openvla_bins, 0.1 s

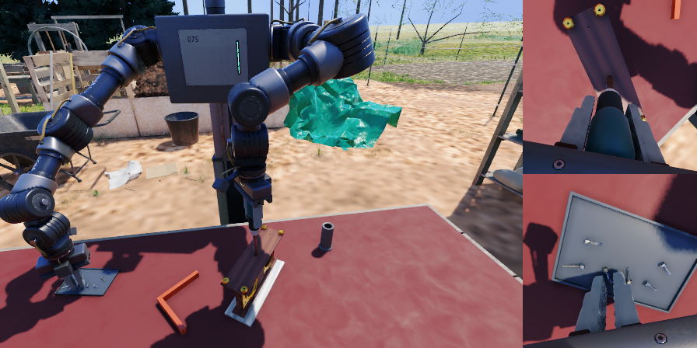R -546 326 761, 2 88 48, 87 -25 42, 10. L -20 112 646, 3 88 48, -48 -41 78, 35. Base. Camera 665, -2 -88 -48

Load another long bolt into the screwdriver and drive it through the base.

128 128 128 128 128 128 23 127 127 127 128 127 127 57 128 128 128
